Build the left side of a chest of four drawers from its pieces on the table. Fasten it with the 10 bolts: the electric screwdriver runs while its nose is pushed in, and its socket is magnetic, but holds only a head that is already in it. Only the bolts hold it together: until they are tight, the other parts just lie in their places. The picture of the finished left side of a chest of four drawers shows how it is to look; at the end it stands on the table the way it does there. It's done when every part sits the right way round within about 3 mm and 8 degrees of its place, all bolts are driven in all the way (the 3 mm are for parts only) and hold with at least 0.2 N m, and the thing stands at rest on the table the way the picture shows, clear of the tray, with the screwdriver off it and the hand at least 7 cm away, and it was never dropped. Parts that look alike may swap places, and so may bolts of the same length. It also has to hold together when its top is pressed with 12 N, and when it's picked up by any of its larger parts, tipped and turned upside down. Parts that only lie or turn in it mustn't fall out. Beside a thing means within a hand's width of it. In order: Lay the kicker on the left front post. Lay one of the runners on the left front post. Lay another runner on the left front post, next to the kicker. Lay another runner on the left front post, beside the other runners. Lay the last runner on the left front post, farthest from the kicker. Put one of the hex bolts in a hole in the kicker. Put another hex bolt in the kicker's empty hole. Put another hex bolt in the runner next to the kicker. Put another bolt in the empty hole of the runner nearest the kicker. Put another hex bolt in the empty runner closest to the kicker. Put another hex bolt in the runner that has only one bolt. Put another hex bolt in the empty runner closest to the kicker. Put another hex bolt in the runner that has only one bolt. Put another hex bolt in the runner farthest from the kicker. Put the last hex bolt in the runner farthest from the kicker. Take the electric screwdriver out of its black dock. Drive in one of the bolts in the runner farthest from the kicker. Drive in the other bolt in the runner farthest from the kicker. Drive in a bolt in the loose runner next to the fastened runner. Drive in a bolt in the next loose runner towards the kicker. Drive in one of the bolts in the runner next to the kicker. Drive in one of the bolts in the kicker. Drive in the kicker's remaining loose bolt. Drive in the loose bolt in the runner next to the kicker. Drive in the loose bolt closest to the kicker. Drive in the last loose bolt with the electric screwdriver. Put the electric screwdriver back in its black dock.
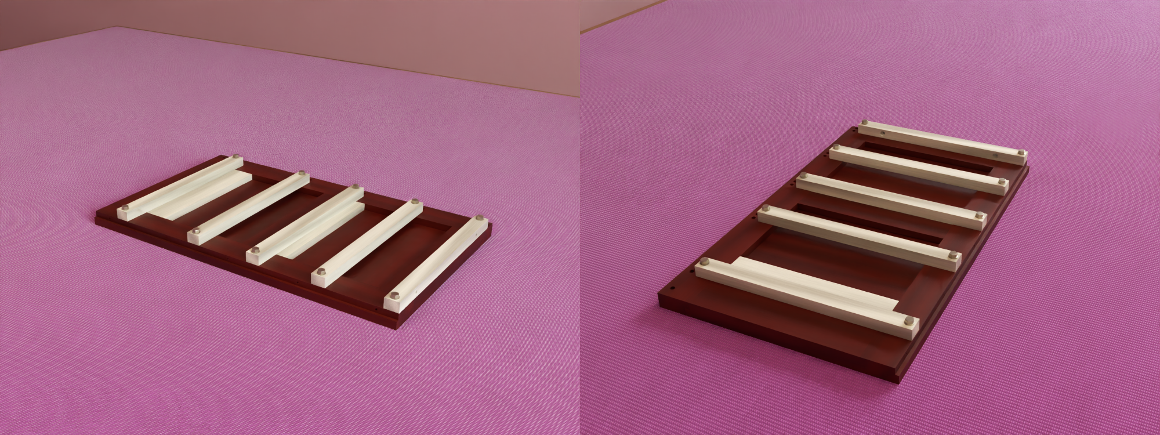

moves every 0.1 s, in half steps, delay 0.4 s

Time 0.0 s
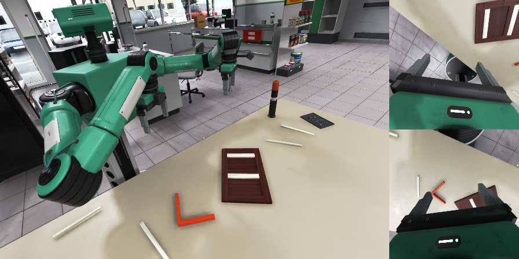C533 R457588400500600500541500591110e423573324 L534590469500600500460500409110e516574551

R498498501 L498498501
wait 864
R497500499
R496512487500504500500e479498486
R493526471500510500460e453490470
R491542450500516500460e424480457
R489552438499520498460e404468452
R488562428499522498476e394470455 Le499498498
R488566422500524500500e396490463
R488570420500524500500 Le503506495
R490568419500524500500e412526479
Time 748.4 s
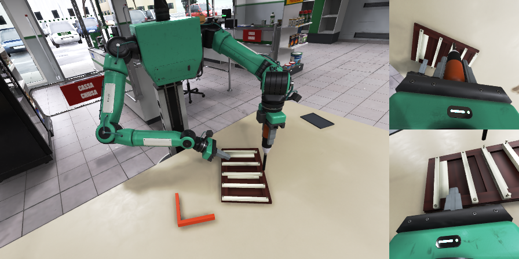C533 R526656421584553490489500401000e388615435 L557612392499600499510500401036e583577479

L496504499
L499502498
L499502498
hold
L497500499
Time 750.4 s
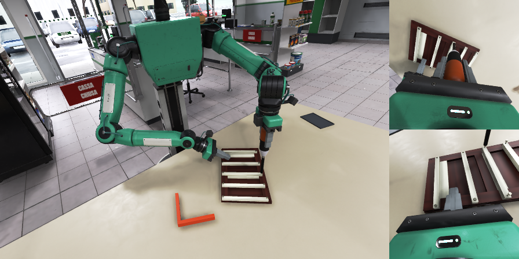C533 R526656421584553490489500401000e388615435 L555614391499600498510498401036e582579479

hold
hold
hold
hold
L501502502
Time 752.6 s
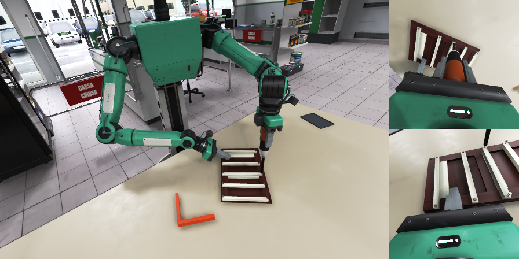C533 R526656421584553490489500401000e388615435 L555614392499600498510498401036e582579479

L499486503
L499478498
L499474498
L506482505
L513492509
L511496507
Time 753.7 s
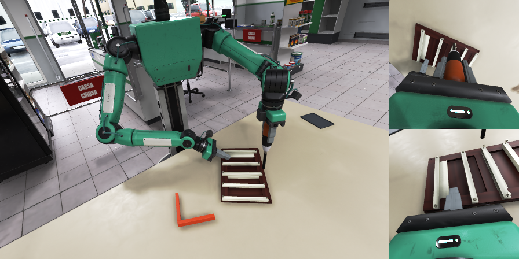C533 R526656421584553490489500401000e388615435 L558610393499600499510499401036e584577480

hold
hold
hold
hold
hold
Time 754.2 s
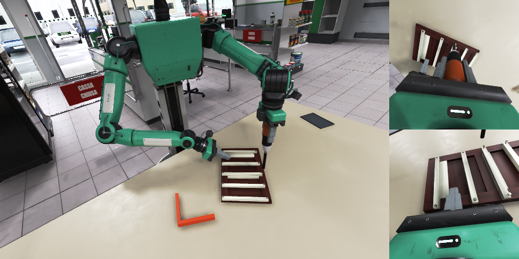C533 R526656421584553490489500401000e388615435 L558610393499600499510499401036e583577480

hold
hold
hold
hold
hold
hold
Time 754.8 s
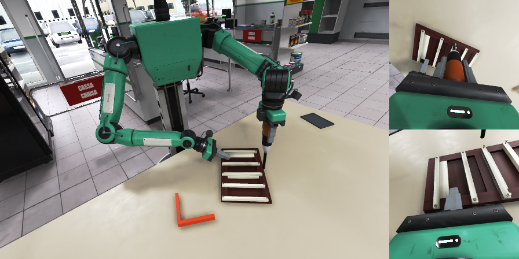C533 R526656421584553490489500401000e388615435 L558610393499600499510499401036e583577480

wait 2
L496500499
L492502496
L492504494
L492504494
L492506496
L491506497
L492504496
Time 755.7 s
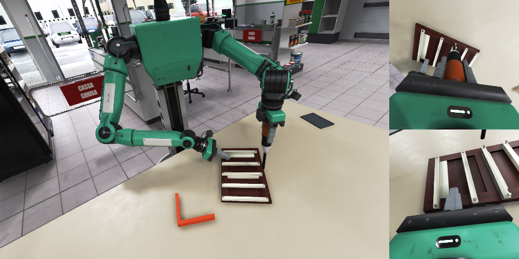C533 R526656421584553490489500401000e388615435 L557611393499600499510499401036e583577479

L495504497
L497504499
L497504499
L499502498
L500502500
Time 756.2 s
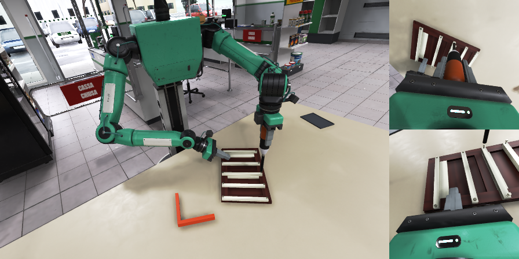C533 R526656421584553490489500401000e388615435 L555613392499600499510499401036e582578479

hold
L498502501
L497502499
hold
hold
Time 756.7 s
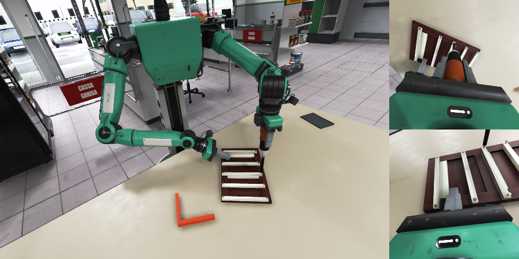C533 R526656421584553490489500401000e388615435 L555614392499600499510500401036e581579479

L499502498
hold
hold
hold
hold
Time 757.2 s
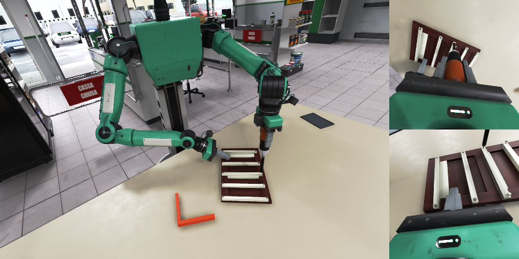C533 R526656421584553490489500401000e388615435 L555614392499600500510500401036e581579479

hold
hold
hold
hold
hold
hold
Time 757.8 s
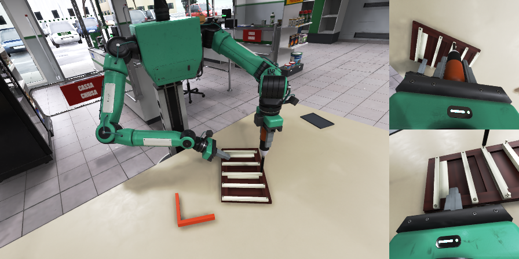C533 R526656421584553490489500401000e388615435 L555614392499600500510500401036e581579479

hold
hold
hold
L497504499
hold
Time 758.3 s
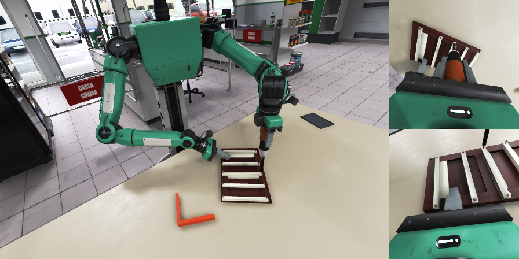C533 R526656421584553490489500401000e388615435 L555614392499600500510500401036e581579479

L499506498
hold
hold
L497506499
hold
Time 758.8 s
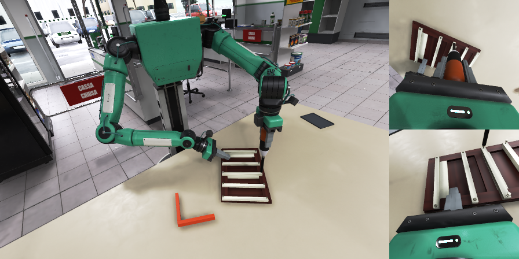C533 R526656421584553490489500401000e388615435 L555615392499600500510500401036e581579479

hold
L499506498
hold
hold
hold
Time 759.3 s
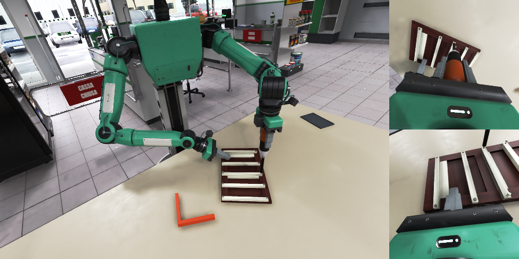C533 R526656421584553490489500401000e388615435 L555615392499600499510500401036e581579479

L497506499
hold
hold
L500506500
hold
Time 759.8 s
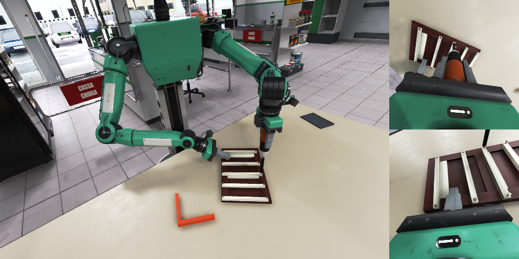C533 R526656421584553490489500401000e388615435 L555615392499600500510500401036e581579479

hold
L497508499
hold
hold
hold
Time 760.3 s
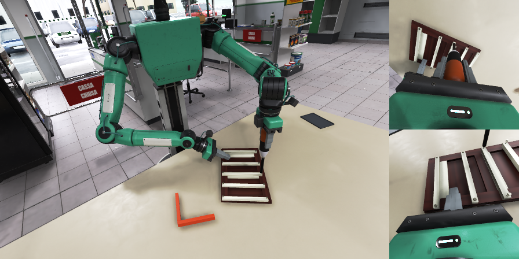C533 R526656421584553490489500401000e388615435 L555616392499600499510500401036e581579479

hold
hold
hold
Le441568497
hold
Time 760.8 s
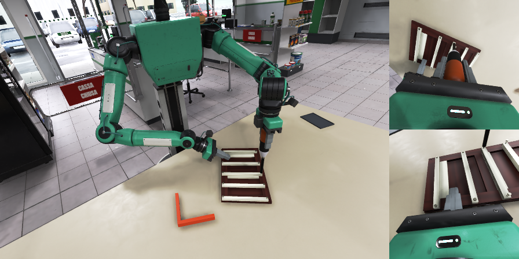C533 R526656421584553490489500401000e388615435 L555616392499600500510500401036e581579479

L498508501
hold
hold
hold
hold
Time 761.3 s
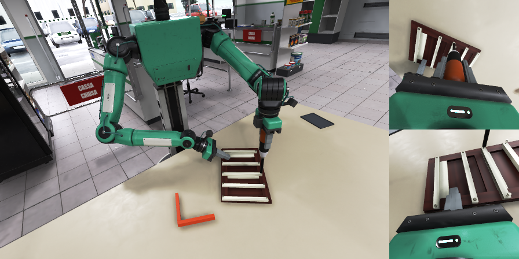C533 R526656421584553490489500401000e388615435 L555616392499600500510500401036e574587478

hold
hold
L500506500
hold
hold
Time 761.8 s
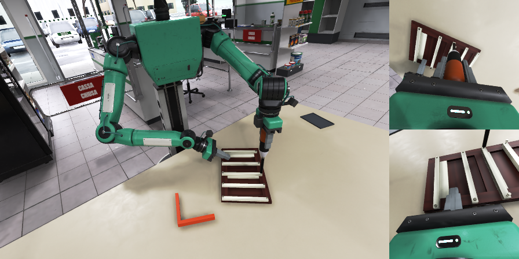C533 R526656421584553490489500401000e388615435 L555616392499600499510500401036e574588479

L499506498
hold
L500506500
hold
L500508500
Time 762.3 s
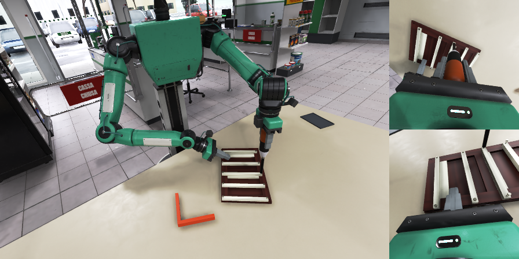C533 R526656421584553490489500401000e388615435 L555616392499600500510500401036e574588479

hold
hold
hold
hold
hold
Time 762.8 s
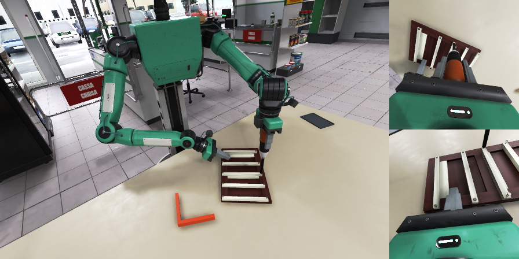C533 R526656421584553490489500401000e388615435 L555616392499600499510500401036e574588479

hold
L499508498
hold
hold
hold
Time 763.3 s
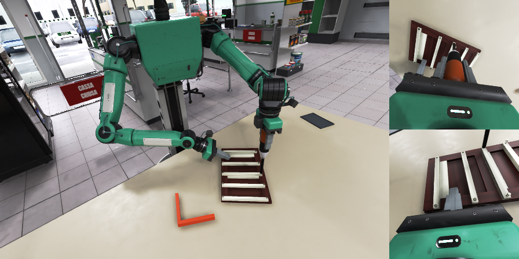C533 R526656421584553490489500401000e388615435 L555616392499600500510500401036e574588479

hold
hold
hold
L500508500
hold
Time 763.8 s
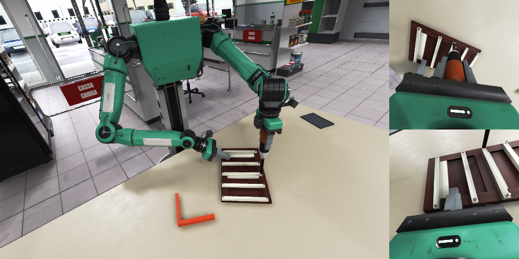C533 R526656421584553490489500401000e388615435 L555617392499600500510500401036e573588479

L500506500
hold
hold
hold
L500508500
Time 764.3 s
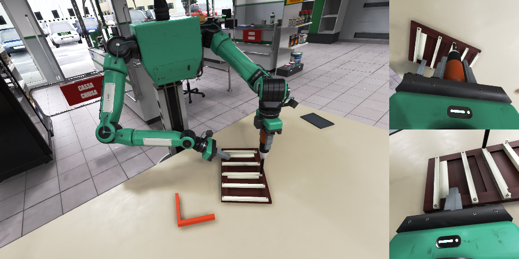C533 R526656421584553490489500401000e388615435 L555617392499600500510500401036e573588479

hold
hold
hold
hold
hold
